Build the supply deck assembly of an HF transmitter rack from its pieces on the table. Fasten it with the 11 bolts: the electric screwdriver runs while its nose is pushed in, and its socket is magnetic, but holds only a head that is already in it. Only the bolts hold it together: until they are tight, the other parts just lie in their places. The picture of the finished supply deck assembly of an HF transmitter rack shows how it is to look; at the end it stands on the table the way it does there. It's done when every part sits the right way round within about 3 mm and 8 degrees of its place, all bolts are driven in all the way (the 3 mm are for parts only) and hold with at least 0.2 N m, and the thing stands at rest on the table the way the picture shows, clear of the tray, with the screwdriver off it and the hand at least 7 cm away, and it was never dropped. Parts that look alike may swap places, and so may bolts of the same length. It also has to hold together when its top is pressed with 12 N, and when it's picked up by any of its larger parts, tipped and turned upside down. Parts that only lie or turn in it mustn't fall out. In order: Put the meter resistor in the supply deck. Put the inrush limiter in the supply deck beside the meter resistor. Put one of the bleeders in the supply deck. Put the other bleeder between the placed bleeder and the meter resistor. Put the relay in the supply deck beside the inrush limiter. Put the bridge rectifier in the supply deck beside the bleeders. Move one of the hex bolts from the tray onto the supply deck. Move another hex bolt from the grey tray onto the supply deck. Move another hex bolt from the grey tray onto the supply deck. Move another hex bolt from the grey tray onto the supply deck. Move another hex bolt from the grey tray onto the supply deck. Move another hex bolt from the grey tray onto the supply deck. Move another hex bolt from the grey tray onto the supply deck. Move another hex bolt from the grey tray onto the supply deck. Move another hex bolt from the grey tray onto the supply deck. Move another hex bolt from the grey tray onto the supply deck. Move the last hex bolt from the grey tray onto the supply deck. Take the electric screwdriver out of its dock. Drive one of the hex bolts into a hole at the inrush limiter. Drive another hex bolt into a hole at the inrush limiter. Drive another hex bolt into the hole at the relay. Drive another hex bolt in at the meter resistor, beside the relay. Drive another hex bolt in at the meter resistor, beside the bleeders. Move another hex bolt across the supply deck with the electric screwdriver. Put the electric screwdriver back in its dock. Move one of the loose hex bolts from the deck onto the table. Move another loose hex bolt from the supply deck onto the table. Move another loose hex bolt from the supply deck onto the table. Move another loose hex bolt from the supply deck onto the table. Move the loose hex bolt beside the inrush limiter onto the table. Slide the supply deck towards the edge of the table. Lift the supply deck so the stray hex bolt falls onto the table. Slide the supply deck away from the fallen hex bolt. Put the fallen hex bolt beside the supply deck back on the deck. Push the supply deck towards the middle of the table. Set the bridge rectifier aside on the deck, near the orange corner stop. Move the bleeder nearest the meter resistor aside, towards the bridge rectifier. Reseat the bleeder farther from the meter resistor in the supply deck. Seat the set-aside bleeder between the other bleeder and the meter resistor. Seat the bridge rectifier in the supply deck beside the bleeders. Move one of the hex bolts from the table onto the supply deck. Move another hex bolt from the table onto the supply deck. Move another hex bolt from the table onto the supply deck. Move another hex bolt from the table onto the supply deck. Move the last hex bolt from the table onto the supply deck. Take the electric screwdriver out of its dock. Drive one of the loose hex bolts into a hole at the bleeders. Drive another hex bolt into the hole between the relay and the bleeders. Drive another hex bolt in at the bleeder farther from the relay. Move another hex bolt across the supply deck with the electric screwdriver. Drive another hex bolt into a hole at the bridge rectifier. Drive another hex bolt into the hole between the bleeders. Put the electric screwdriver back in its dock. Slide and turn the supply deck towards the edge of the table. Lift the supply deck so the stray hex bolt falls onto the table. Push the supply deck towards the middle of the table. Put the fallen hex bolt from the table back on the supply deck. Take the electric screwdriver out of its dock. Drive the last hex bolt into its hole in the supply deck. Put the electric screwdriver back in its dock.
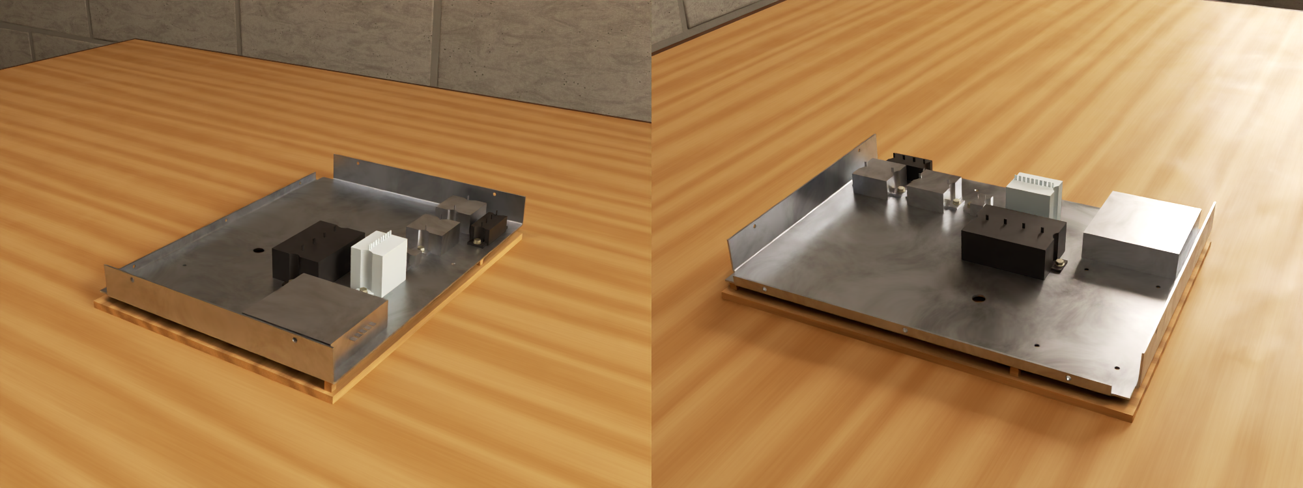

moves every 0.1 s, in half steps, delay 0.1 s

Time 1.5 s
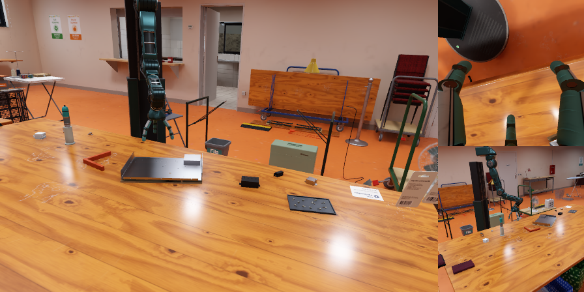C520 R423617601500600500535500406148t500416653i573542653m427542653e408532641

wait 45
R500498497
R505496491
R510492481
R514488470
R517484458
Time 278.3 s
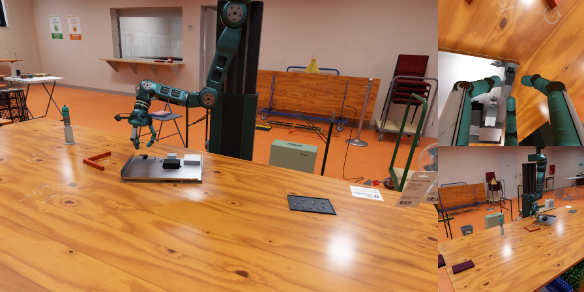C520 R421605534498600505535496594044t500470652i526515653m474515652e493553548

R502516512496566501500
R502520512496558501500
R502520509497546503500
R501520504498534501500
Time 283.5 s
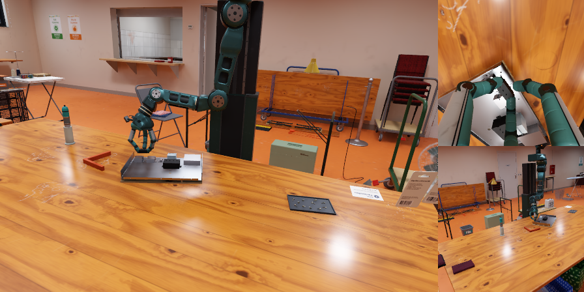C520 R422610536500600500582501557026t500474652i511506648m478513652e503555548

R504470468502458499500
R508482457502446499500
R510494450500436500500
R509498445499430498500
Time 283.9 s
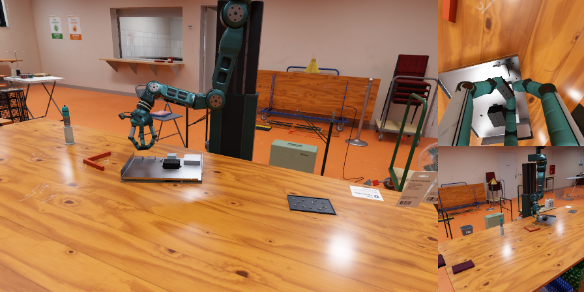C520 R423605529500600501560500580026t500474652i511506648m478513652e500555548

R509498445499430498500
R511500444499430498500
R511502444499428498500
R510502443499428498500
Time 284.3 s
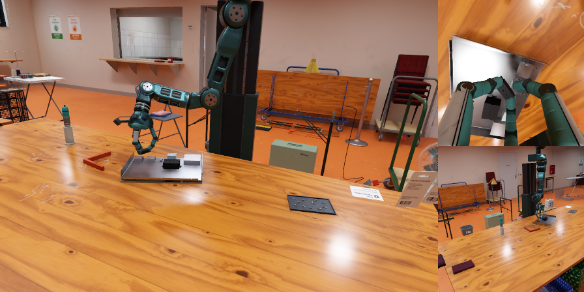C520 R426605517500600501512500599026t500474652i511506648m478513652e494553546

R511502444499430498500
R512500449499432498500
R510498455500440500500
R508498462500450500500
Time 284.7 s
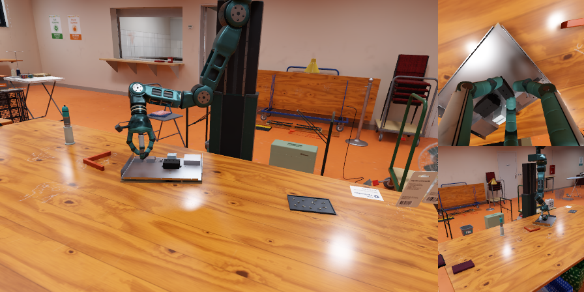C520 R428605506500600500462500592026t500474652i511506648m478513652e485550541

R505498472499464498500
R503498482499478498500
R502500493499490498500
hold
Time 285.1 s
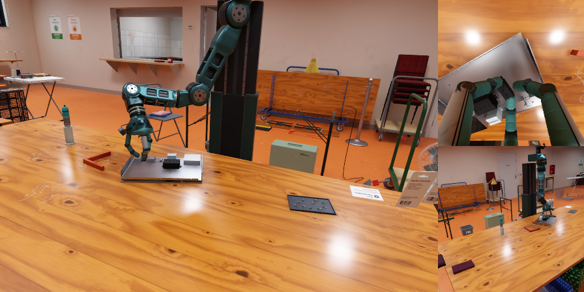C520 R429605501500600500441500581026t500474652i511506648m478513652e481548537

hold
hold
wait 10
R500502500
R499508498501500502500
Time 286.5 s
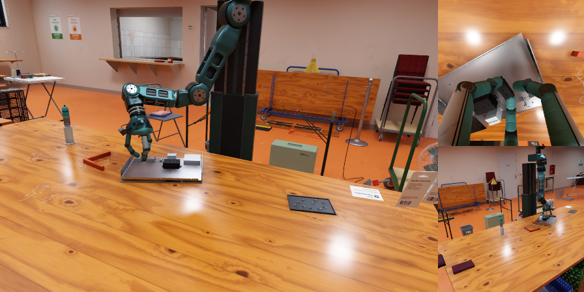C520 R429605501501600500441501581026t500474652i511506648m478513652e480548537

R499518498
R502526499
R503534500
R503538500
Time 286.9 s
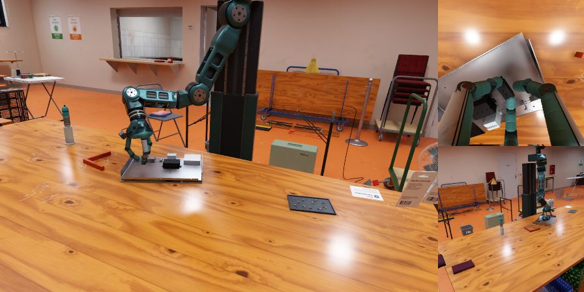C520 R429609501500600500441500581026t500474652i511506648m478513652e480548537

R503536500
R501530502
R501522502
R498512501
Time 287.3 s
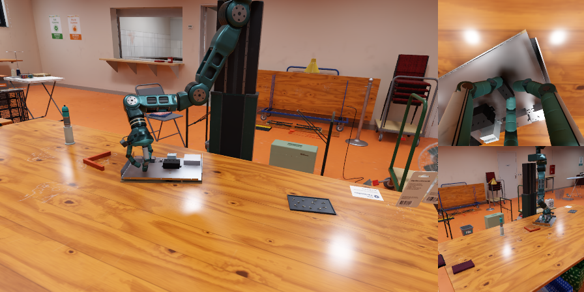C520 R429616501500600500441500581026t500474652i511506648m478513652e480548536

R500506500
R502504499
R502502499
hold
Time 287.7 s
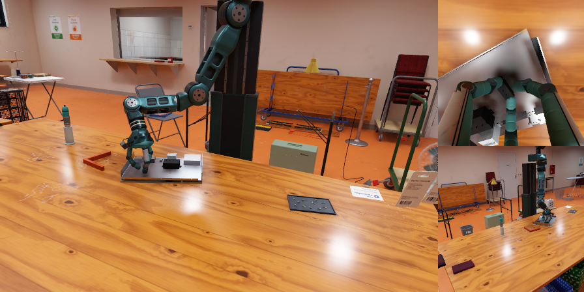C520 R429618501500600500441500581026t500474652i511506648m478513652e480548536

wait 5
R500502500
hold
hold
hold
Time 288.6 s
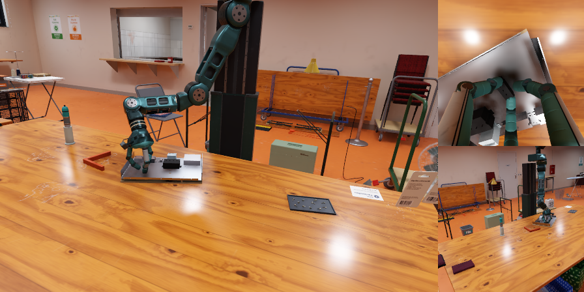C520 R429618501500600500441500581026t500474652i511506648m478513652e480548536

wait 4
R500502500
hold
R499504498
hold
hold
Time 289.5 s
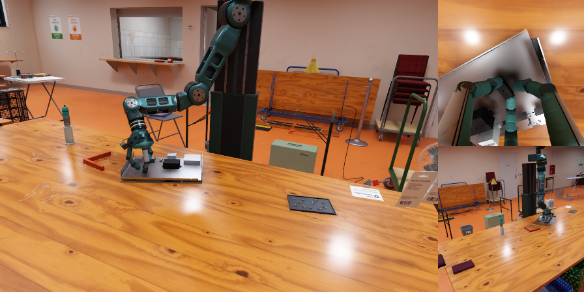C520 R429618501500600500441500581026t500475652i511506648m478513652e480547536

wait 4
Rt500504499m506496498
R500502500t500501500m501499500
Rt500499500i501500500m499500500
R498502501t500499500i502501500m499501500
R497502500t500500499i501500500m501500500
R497500500t500499500i501501500m500500499
R497498500t500496500i504502501m496502500
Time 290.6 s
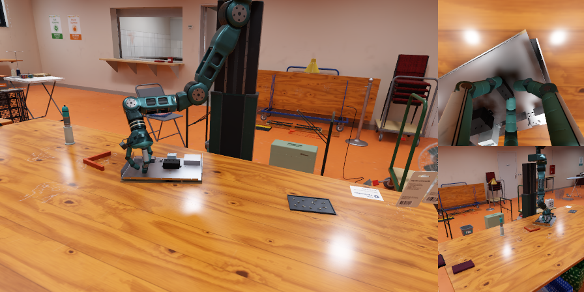C520 R429618501500600500441500581029t500473652i512507648m476514652e479547536

Rt500495500
R497496500i503502500
R499494498t500500501i508505502m499500500
R500486500t500501500i509505502
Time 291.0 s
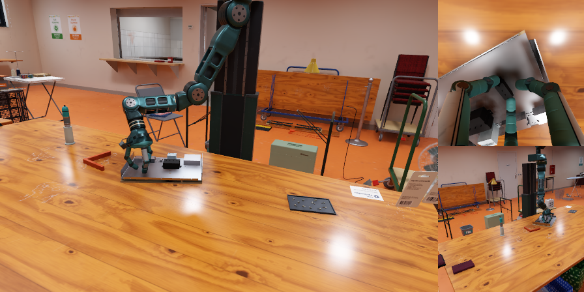C520 R428618501500600500441500581038t500468652i516509649m473516652e479547536

R502476499t500501500i509505503
R503468500
R503462500i503502501
R503464500
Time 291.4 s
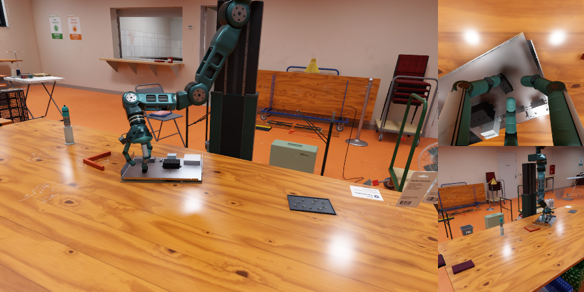C520 R429612501500600500441500581044t500469652i525515652m473516652e480548536

R502472499
R502482499
hold
hold
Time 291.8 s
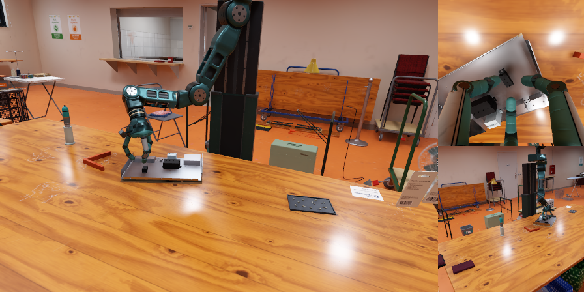C520 R429607500500600500441500581045t500469652i526515652m473516652e481548537

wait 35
R499500498500498500500
R493498495500492500500
R485496489498484501500t500495500i505503500m496502500
R475494482500472503500t500494500i506503500m495503500
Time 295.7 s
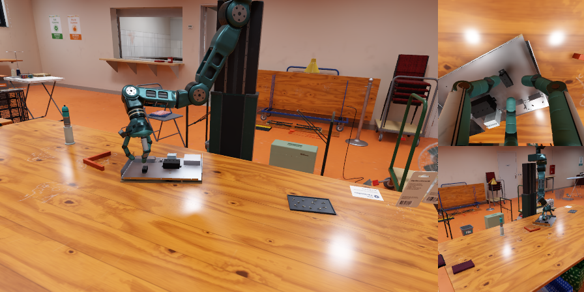C520 R428607500500600500439500579045t500469652i526515652m473516652e480547536

R467494476501460504500
R460492471502446509500
R457492470502438512500
R460494474503434513500
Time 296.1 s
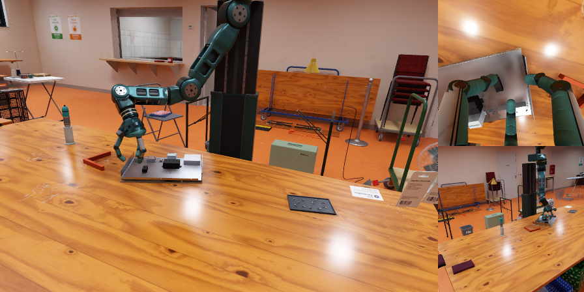C520 R422606495496600500420497559057t500463652i532518652m468518652e470541531

R464498475503434513500
R469498479503434513500
R476498484503434513500
R483498488503434513500
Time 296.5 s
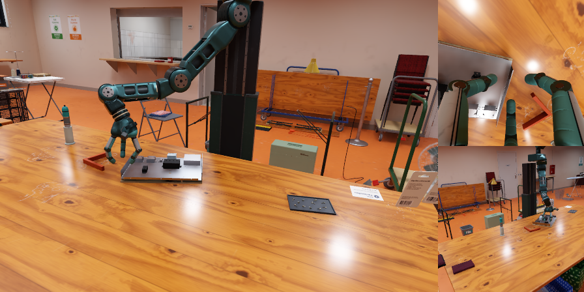C520 R414605490487599498402488515057t500463652i532518652m468518652e462532522

R485498492502434512500
R488500495505432509500
R492500496505432506500
R499500498505432503500
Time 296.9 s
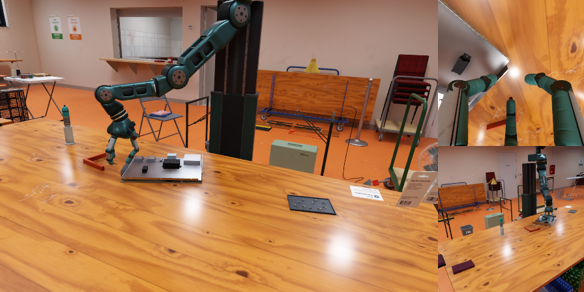C520 R410605488482598492408480467057t500463652i532519652m468518652e460529518

R505500503507432499500
R511502507509432498500
R513504510510434497500
R519506513512434495500
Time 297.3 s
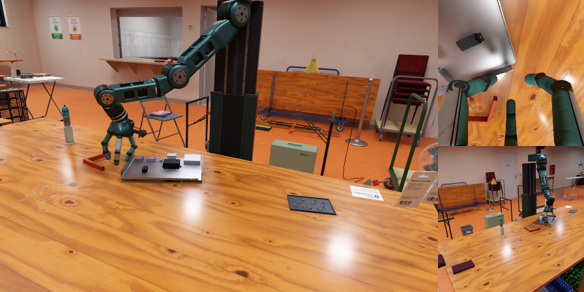C520 R410605489486598488435482426057t500463652i532519652m468518652e462529516

R524504514513432494500
R534506519513432494500
R541510521515434496500
R546516524513434497500
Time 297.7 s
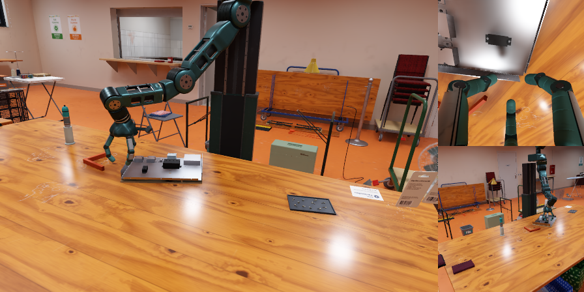C520 R415606492495600493477492403057t500463652i532519652m468518652e468534516

R552518525510434497500
R556522526509434498500
R557522525504436499500
R550518523502446499500
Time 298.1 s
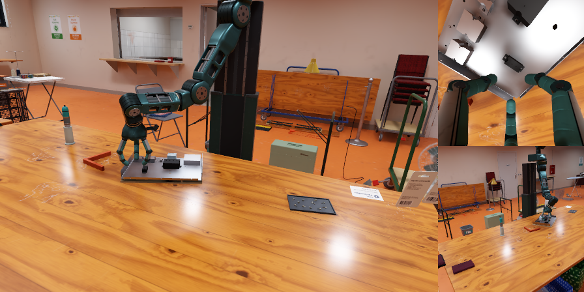C520 R426610497499600499525500403057t500463652i532519652m468518652e482545522

R541512518502456499500
R527508511500470500500
R516506507500482500500
hold
